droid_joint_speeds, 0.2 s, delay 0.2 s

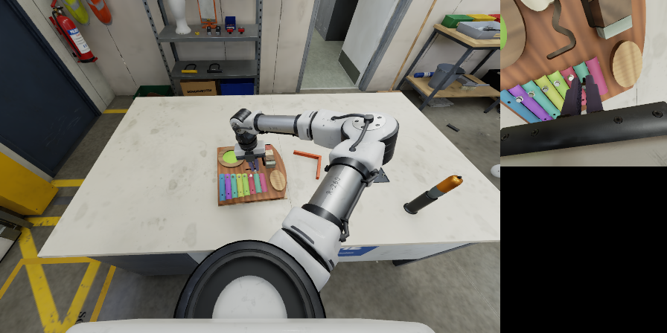R joints 46 99 -110 104 -87 81 58, 710 -20 83, -10 -20 -97, -3 -98 20, 8. Torso joints 660. Base. Head 0 52. Camera 245 0 685, 62 0 -79, 0 -100 0

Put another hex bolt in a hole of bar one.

[-0.46, -0.16, 0.14, -0.34, 0.32, 0.17, -0.43, 0.87, 0.000, 0.000, 0.000, 0.00, 0.00, 0.00]
